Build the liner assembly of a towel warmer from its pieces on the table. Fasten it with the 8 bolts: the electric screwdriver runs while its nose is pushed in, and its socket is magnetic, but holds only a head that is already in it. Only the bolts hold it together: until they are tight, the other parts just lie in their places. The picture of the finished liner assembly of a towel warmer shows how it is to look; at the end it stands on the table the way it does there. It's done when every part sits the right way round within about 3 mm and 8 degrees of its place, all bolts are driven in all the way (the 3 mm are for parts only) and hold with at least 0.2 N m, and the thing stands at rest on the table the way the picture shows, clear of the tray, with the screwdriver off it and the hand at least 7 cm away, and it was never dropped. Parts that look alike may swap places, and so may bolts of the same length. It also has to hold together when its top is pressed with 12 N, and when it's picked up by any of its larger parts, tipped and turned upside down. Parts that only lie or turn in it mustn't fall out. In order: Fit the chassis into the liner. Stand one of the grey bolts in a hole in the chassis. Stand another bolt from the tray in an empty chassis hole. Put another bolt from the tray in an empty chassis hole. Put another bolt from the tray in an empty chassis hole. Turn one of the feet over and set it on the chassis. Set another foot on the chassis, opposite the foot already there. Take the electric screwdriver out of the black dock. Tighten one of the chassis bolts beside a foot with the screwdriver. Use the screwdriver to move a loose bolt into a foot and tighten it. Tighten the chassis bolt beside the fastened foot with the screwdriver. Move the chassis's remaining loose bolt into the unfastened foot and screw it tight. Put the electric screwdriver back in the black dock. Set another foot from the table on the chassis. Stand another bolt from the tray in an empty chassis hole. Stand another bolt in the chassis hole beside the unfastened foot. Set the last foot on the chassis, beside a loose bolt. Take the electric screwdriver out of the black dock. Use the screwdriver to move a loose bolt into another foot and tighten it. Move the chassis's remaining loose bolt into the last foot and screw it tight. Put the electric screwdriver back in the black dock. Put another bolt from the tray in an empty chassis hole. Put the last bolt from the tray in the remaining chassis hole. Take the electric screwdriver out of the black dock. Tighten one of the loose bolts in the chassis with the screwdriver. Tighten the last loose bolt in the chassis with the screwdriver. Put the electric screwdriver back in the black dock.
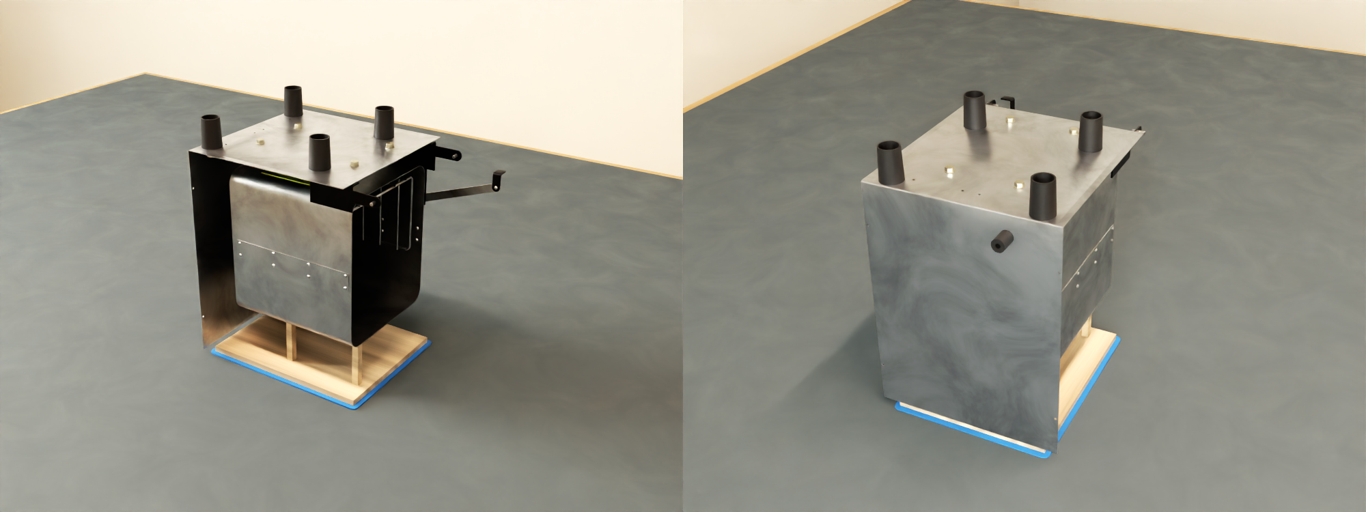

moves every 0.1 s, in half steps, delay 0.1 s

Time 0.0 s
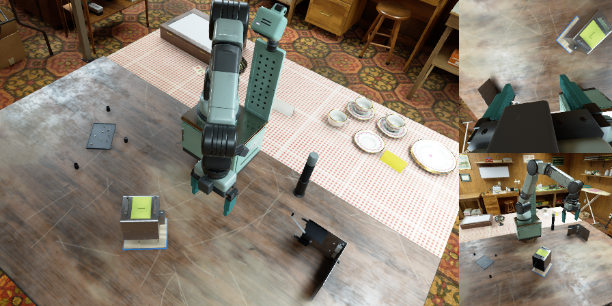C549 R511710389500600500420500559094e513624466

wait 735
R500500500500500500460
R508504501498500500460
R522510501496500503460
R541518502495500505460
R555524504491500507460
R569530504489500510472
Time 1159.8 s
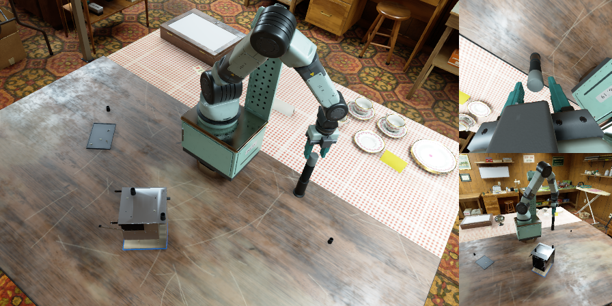C549 R601744467501600500401500486042e542629466

R526466458500524500500
R533472438500534500500
R539476425500540500500
R542484417500544500500
R543492411500546500500
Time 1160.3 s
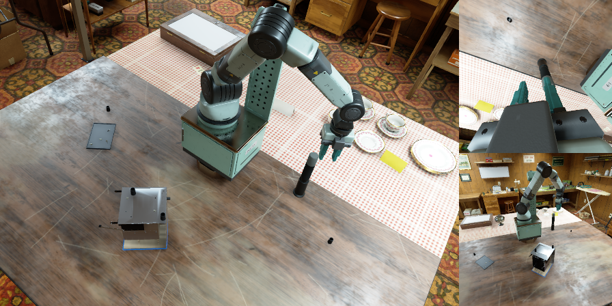C549 R609734454500600500401500512034e542630464

R539510413500548500500
R532530420498548500500
R524554432498546500500e536548460
R519576449500540498500
R512590460500538498500
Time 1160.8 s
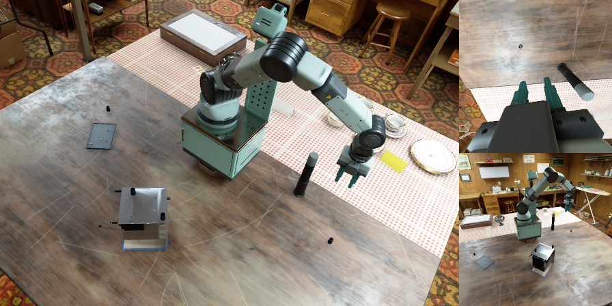C549 R619741430499600500418499557034e553644452

R509594466498536500500
R510596470498536500500
R510594470498534498500
R508592471500534498500
R508594471500536498500e530566473
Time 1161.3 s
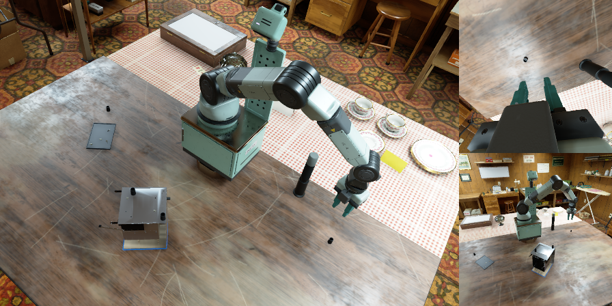C549 R622767421500600500442500581034e564660445

R506586473498532500500
R504576475498528500500
R505560481500522498500
R504546487500514498500
R501532494
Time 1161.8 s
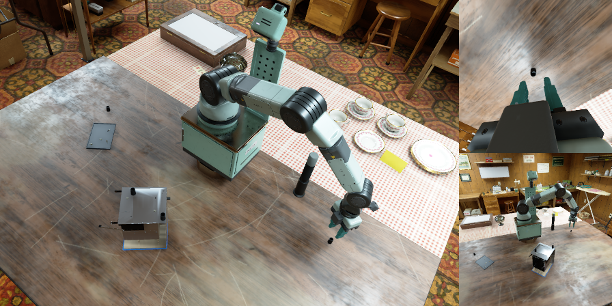C549 R624786415500600500464500593034e570672441

R500518498
R500510500500500500500
hold
hold
hold
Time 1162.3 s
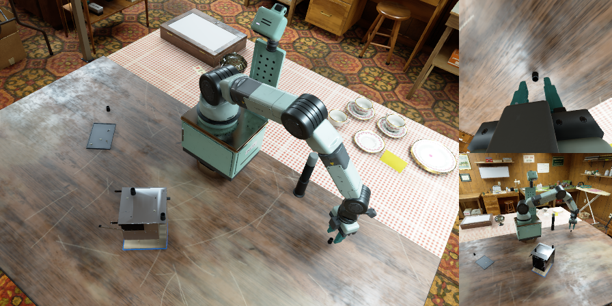C549 R624791414500600500466500594034e571676441

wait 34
R500504500500500500494
R498514498
R496526499500500500490
R496530499
R496528501
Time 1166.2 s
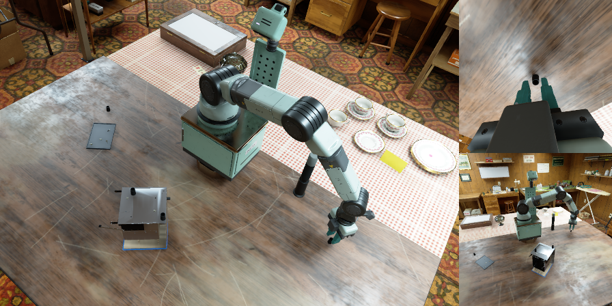C549 R623795414500600500466500594024e572678440

R498518500
R500512500
hold
hold
R500498500500500500476
